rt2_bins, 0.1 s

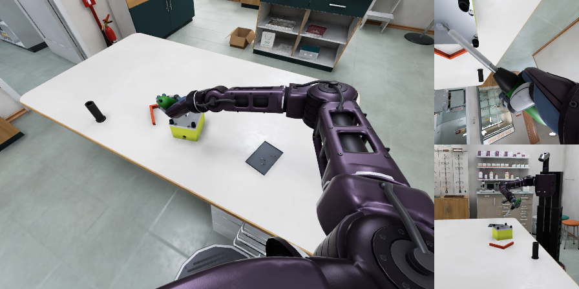R 617 -3 1026, 85 52 10, -31 63 -72, 0, tips 12 37 100, 18 37 103, 5 28 99, -10 38 102, -24 40 90. Base. Head -18 54. Camera 122 -25 1410, 56 -18 -81, -31 -95 0

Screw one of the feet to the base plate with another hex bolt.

0 136 131 129 140 127 117 255 128 128 128 128 128 128 128 128 128 128 128 128 128 128 128 128 128 128 128 128
